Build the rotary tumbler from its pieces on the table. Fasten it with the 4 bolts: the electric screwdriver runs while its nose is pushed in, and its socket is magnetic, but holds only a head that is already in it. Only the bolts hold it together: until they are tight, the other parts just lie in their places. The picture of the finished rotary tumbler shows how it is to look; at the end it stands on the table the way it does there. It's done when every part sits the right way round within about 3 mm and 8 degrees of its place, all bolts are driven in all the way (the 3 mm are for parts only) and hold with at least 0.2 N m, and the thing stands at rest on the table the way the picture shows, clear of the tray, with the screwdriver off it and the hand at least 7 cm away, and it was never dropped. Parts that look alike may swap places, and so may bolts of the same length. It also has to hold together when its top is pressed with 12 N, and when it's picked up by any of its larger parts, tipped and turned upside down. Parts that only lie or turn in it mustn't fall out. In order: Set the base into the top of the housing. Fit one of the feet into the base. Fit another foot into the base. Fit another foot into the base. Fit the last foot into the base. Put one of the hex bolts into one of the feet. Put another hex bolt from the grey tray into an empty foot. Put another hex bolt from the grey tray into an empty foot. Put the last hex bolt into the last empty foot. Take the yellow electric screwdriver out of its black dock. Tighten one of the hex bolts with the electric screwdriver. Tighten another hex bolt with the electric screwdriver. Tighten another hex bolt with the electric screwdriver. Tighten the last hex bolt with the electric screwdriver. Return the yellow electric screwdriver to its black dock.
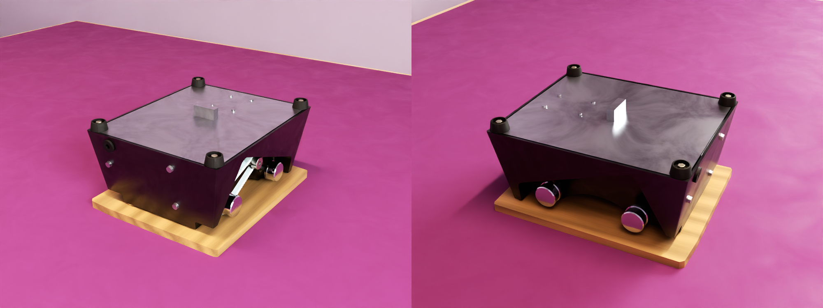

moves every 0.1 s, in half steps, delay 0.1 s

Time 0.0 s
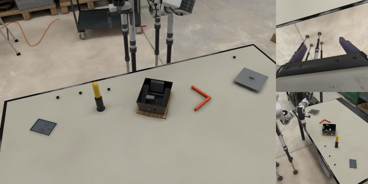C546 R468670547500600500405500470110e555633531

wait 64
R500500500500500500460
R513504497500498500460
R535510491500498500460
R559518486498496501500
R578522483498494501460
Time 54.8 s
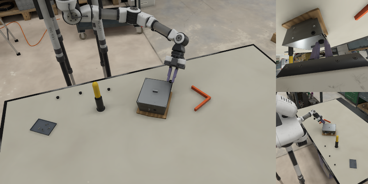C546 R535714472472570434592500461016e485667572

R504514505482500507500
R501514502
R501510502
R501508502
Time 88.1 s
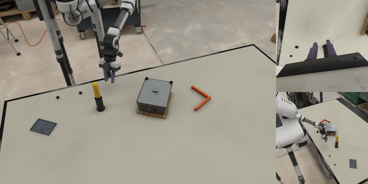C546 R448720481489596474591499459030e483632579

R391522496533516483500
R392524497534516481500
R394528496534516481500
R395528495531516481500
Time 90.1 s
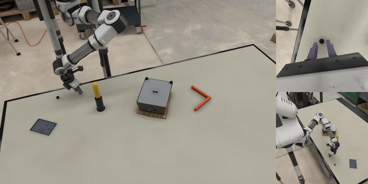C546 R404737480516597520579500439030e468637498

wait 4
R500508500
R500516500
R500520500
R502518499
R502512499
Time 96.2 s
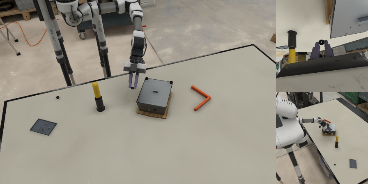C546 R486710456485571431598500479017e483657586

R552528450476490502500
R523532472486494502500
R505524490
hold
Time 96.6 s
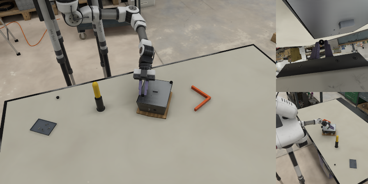C546 R498713446489557419599500486017e482671582

R497504500
hold
hold
R500500500
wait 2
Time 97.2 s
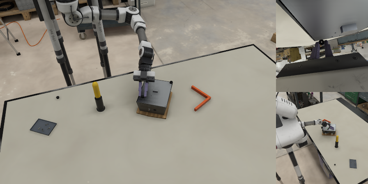C546 R497715446489557419599500487017e482671581

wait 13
R500504500
R501508502500500500514
R503506500500500500513
R502502499
hold
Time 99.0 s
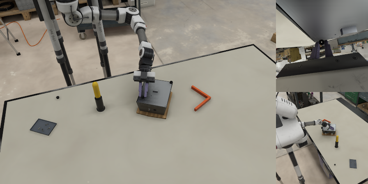C546 R498716446489557419599500487017e482672581

hold
hold
R501500502503500500500
R501498502509500498500
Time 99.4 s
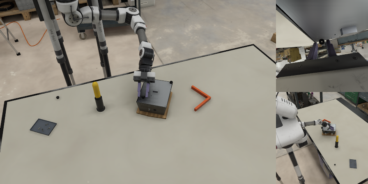C546 R498716446489557419599500487030e482672581

R498496501519500497500
R497498500533500495500
R502500499546500495500
R503502497554500493500
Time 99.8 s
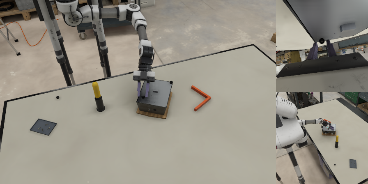C546 R497716446490567427599500486030e485663577

R500502497559500492500
R500502497560500490500
R500502497560500490500
R500504497560500490500
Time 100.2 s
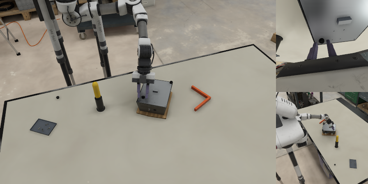C546 R498716446493588453599500486030e488644558

R499504498560500490500
R500506500557500490500
R500506500553500491500
R500506500542500493500
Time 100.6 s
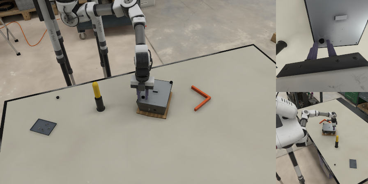C546 R498717445500600498599500486030e484636533

R499504498529500497500
R500504500514500498500
hold
hold
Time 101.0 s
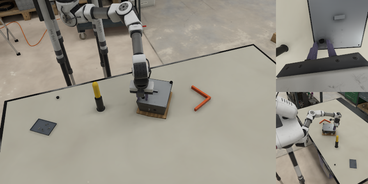C546 R498718445502598520599500487030e480637519

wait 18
R500502500
R503504500500500500470
hold
hold
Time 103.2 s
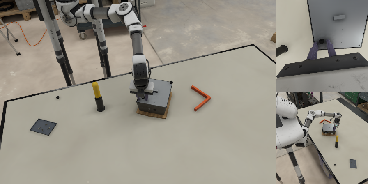C546 R498719445503598520599500486030e480637519

hold
hold
hold
hold
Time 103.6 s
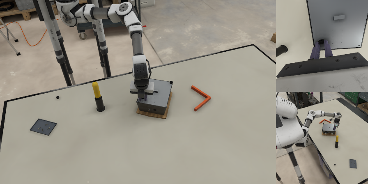C546 R498719445503598520599500486016e480637519

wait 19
R499498498497500500508
R497488497493500501500
R496482495483500502500
R495484494466500506500
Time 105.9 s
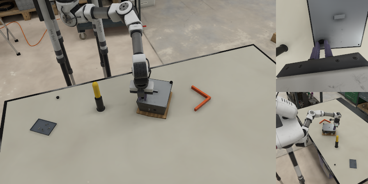C546 R498717445503598517599500486016e481636520

R491492492450500509500
R491494489440500510500
R490496488437500509500
R488496489437500509508
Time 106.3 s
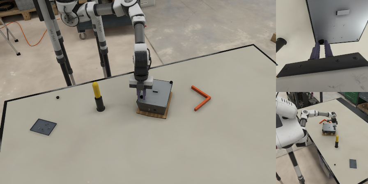C546 R496715443498598482599500486016e485636538

R487496490437500509500
R485496489437500509500
R485496489437500509500
R488498489440500510500
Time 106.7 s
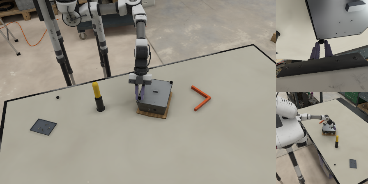C546 R493714441493582443599500487016e488646560

R491500492447500509500
R493508495463500506500
R496512498480500501500
R498514501493500501500
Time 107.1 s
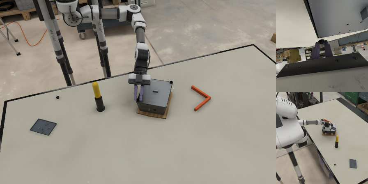C546 R491715439489559420599500487016e485665575

R500510503
R501510504
R501510504
hold
